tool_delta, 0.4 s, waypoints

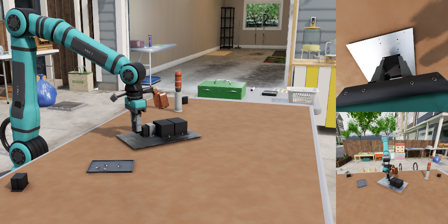R -132 424 1411, 3 100 2, -48 0 88, 35. Camera 475, 0 25 97, 100 0 0

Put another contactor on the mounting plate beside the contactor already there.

R496501509500499500466
